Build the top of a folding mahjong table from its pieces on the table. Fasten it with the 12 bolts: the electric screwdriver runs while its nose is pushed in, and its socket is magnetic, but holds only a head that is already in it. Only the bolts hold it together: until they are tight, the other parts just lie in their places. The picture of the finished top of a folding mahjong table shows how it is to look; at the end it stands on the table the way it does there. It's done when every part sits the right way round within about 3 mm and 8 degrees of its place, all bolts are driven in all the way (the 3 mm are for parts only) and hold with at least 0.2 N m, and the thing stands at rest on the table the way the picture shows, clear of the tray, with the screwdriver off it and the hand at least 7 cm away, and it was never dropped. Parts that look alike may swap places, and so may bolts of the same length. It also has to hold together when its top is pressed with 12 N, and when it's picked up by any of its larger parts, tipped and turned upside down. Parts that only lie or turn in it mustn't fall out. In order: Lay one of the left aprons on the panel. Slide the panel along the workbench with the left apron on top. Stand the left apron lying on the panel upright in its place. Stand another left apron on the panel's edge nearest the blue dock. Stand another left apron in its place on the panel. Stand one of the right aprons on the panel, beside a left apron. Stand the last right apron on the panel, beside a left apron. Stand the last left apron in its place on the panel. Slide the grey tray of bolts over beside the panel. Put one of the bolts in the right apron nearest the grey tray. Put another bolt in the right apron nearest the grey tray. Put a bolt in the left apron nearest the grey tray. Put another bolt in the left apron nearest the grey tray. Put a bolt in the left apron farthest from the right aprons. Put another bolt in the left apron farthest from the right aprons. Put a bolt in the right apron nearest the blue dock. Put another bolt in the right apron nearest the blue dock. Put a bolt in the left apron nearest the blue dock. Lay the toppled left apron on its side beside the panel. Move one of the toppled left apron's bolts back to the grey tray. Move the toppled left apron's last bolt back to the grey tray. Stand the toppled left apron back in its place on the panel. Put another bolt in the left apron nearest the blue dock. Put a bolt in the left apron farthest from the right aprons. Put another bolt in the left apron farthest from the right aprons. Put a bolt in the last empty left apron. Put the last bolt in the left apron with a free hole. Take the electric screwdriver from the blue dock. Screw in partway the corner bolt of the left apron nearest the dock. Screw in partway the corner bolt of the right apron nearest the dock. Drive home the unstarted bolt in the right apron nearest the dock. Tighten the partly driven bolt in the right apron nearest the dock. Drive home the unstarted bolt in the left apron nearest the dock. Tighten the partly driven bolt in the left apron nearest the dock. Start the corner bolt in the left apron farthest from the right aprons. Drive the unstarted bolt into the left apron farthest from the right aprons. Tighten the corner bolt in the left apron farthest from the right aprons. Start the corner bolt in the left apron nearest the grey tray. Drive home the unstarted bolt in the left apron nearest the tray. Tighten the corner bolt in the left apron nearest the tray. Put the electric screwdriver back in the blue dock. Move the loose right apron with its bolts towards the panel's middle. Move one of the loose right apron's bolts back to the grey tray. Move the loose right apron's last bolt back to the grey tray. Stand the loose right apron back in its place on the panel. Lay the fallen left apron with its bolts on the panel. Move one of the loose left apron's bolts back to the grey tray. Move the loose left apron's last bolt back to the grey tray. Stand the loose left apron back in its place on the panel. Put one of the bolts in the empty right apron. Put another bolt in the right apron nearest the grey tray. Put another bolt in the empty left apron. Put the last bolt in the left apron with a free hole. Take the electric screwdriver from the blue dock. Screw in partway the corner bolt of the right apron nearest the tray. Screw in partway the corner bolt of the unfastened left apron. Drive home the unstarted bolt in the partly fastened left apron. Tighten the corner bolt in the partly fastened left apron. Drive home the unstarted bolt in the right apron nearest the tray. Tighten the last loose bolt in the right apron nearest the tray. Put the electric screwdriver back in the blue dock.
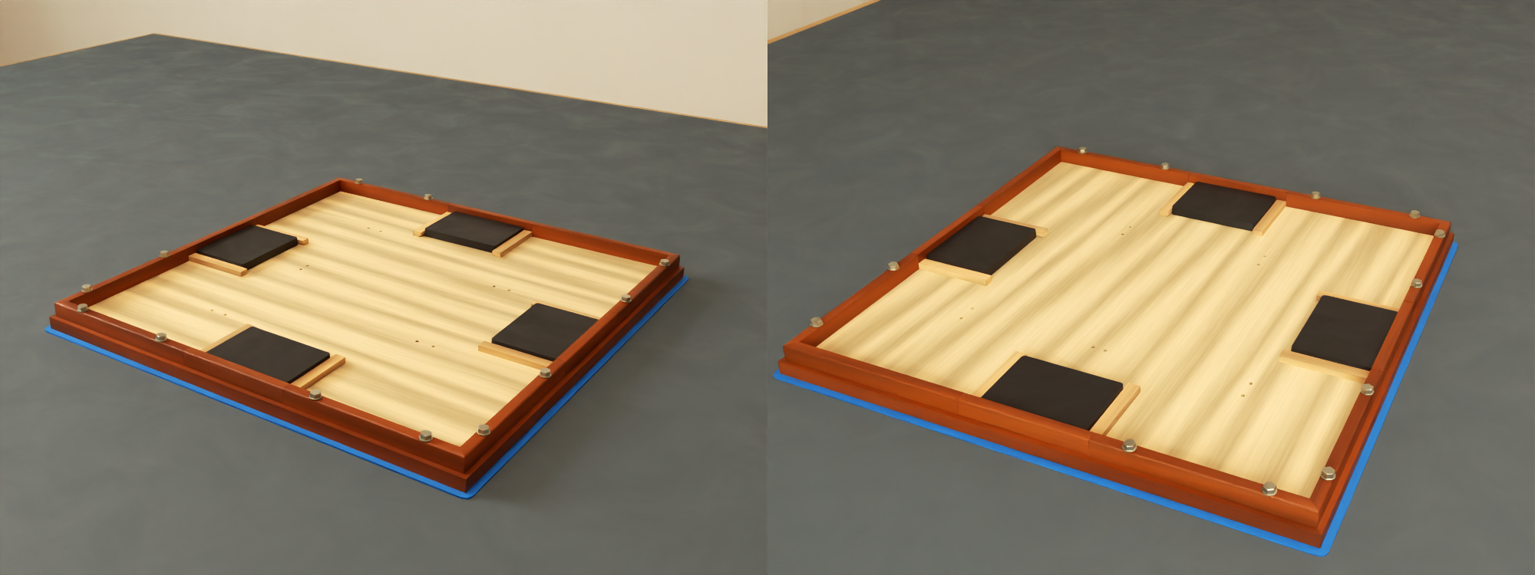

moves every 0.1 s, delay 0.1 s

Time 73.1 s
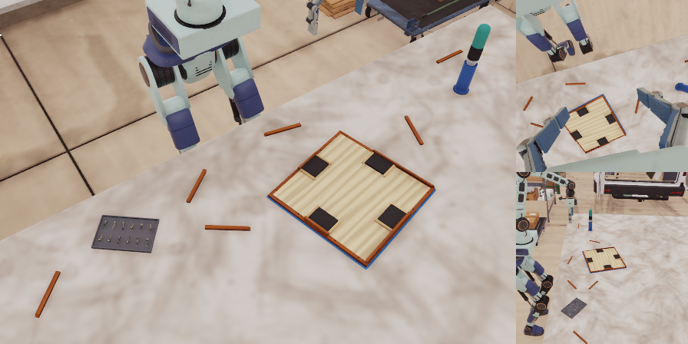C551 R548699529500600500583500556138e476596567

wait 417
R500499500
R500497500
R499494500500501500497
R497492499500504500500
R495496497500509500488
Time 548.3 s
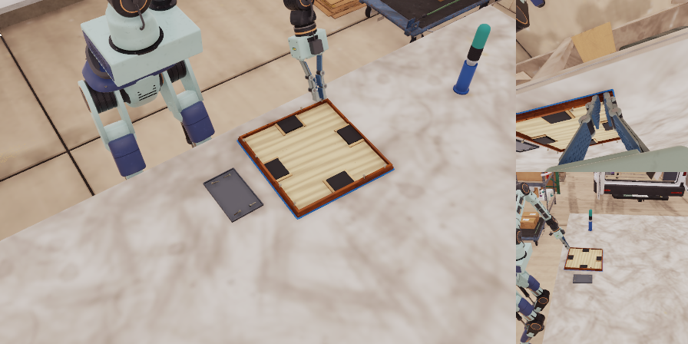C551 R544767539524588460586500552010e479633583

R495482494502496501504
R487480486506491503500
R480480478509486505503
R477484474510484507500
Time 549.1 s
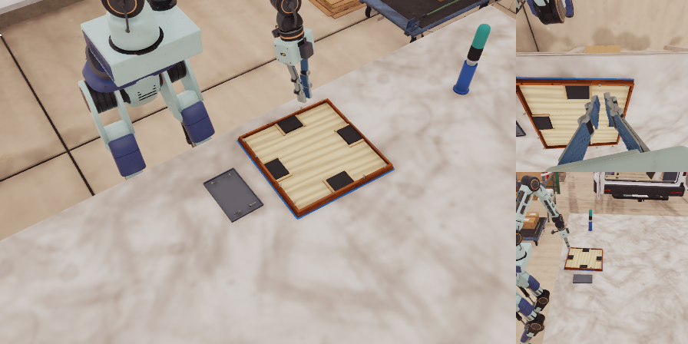C551 R529754523519597487561498579013e469612538

R476497474510482511503e485500444
R473498470510480514500
R467499466511476518505
R464501461511474521500
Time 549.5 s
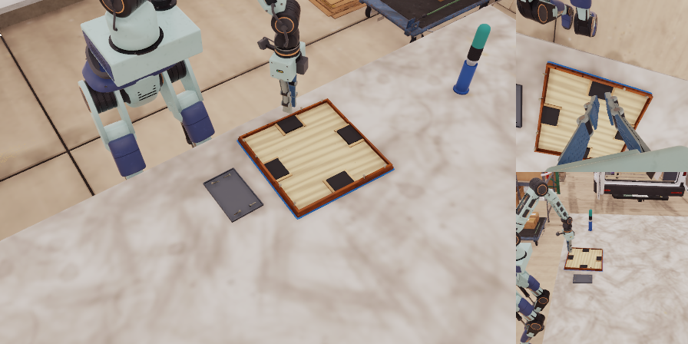C551 R519753512503600503540496592019e464612521

R463503460509473523500
R463505460506473525500
R463506459504473526503
R463508459501473528500
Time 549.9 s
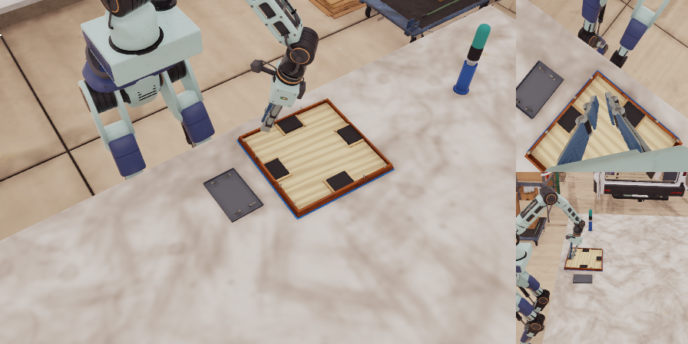C551 R501754492462592508498491600022e469626503

R464510459498472528500
R467513460495473527500
R468517462493474526500
R474520470492478522500
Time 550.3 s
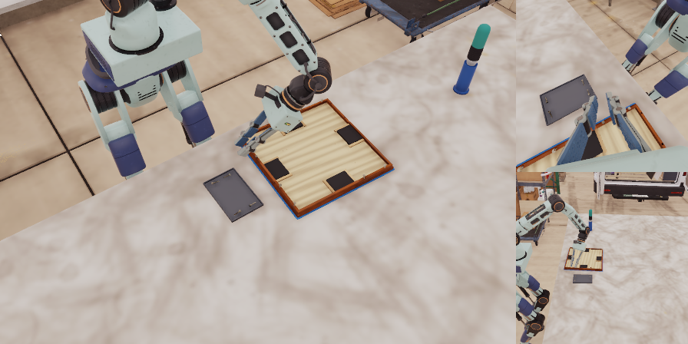C551 R486760475431570483464487592022e482641503

R482520478493484515505
R490517487495490509500
R496511495497495504500
R499505499498498501497
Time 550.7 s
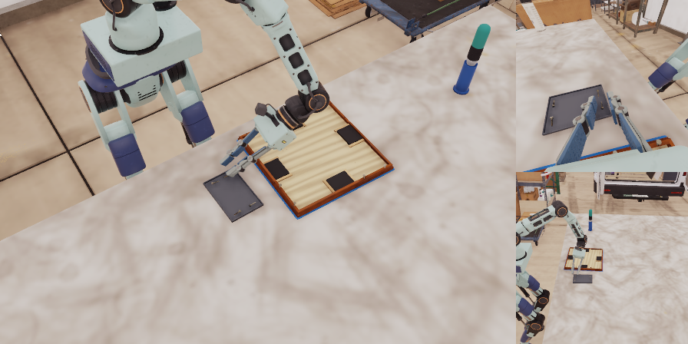C551 R480767469424557467452486587027e489652505

R500502500
hold
hold
hold
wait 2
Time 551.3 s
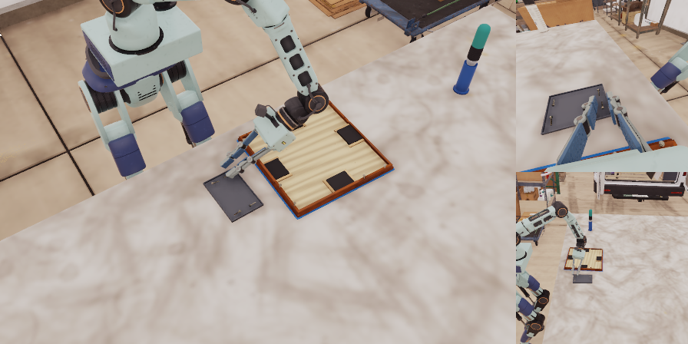C551 R480767469425557466452487587023e490652506

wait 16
R501501499500500500494
R501503499500501500500
R501505499500501500491
R501507499500501500500
R501507499500501500500
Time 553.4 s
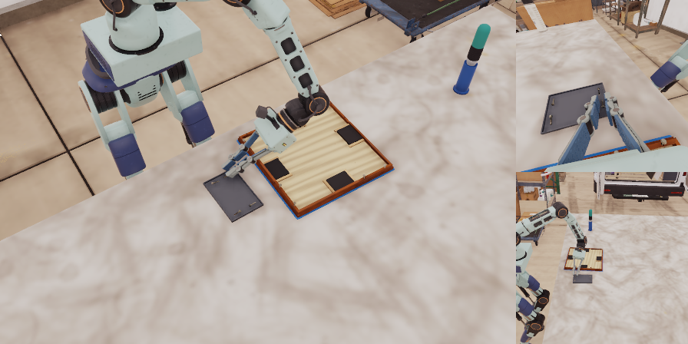C551 R481768469424557467452487587009e490654505

R500505500
R500503500
hold
hold
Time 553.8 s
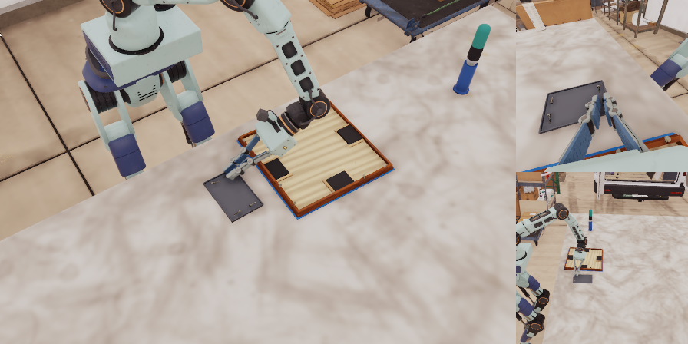C551 R481770468424556468453487587010e491656505

hold
hold
R500501501500500499496
hold
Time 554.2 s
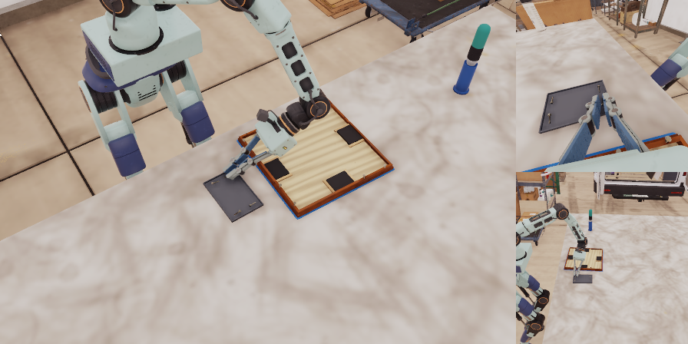C551 R481770468424556468453487588010e491656505

R500501501501500500496
hold
hold
hold
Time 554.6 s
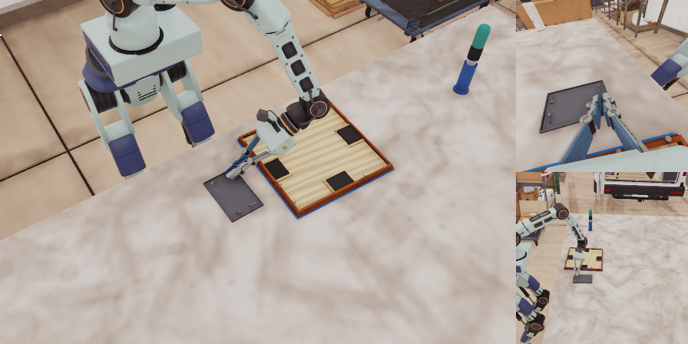C551 R481770468424557468453487587006e491656505

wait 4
R500501500
hold
R501501498
R502501497
R502501496
R502501497500500499507
hold
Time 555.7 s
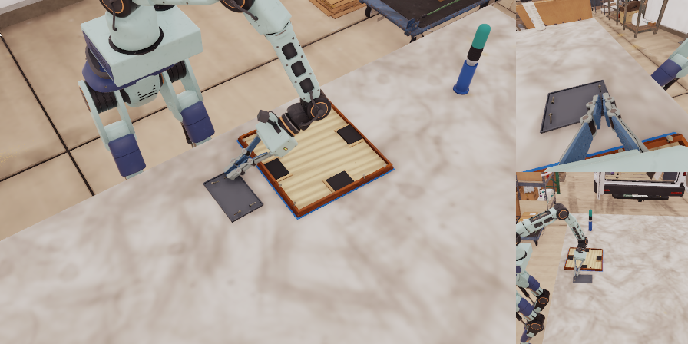C551 R482770467424557468454487588006e491656504

hold
hold
R500500499
R500499499
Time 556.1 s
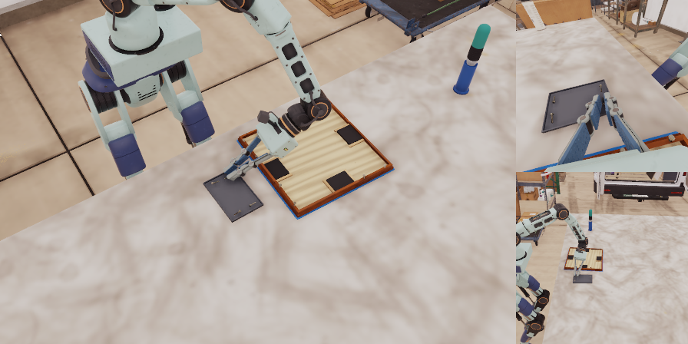C551 R482770467424557468453487588013e491656504

R500498499499500500506
R500495501496500498500
R499493502493500496511
R499494502493500496500
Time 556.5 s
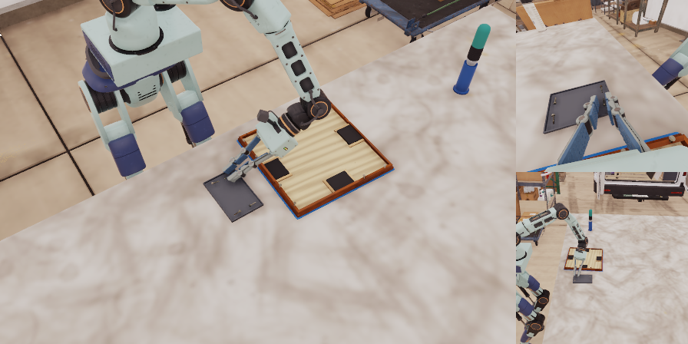C551 R482769467425557467453490588020e491655505

R499497501494500497500
R500499501
hold
hold
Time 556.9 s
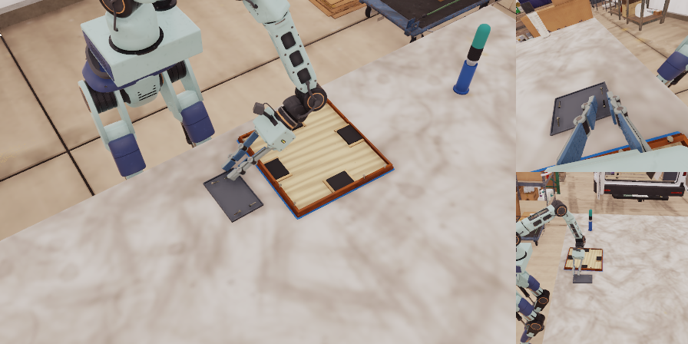C551 R481768468428558462453499588024e491651508

hold
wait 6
R500500500500500500492
R500501500500501500500
R500504500500502500489
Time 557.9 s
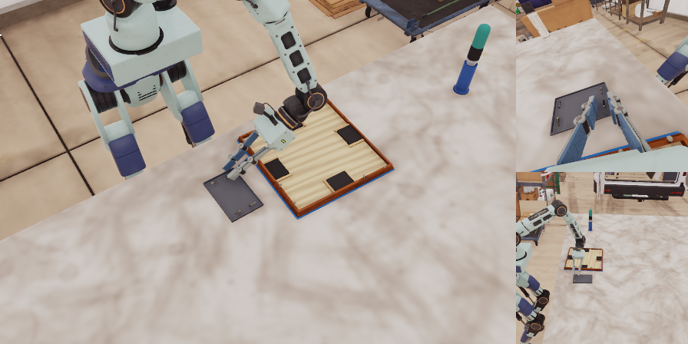C551 R481768468428558462453499588016e491651508

R499506500500502500500
R499507501500502500500
R500506500500502500500
R501504500
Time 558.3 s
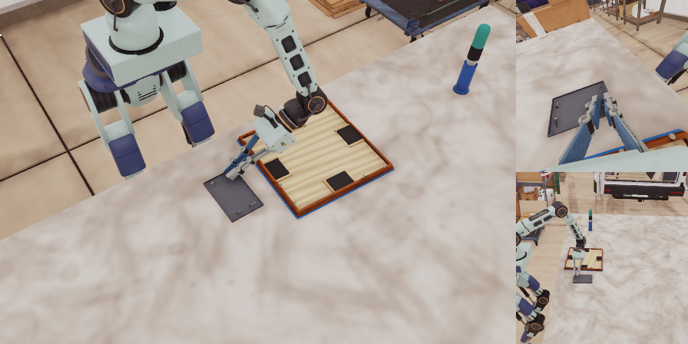C551 R481770468427557464455499590011e491653507

R500502500
hold
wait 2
R500502500500500500495
R500502500500500500495
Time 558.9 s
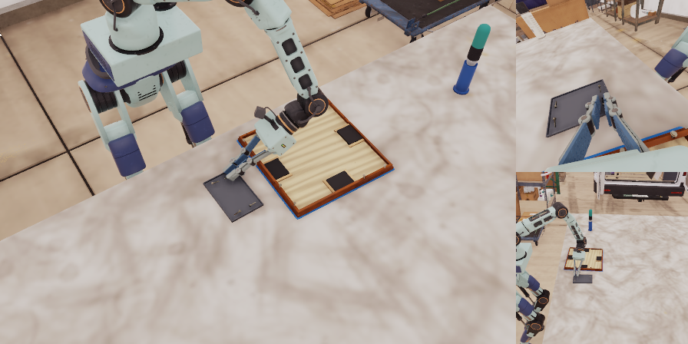C551 R481771468426557465456499590011e492655507

R500502500500500500490
hold
hold
hold
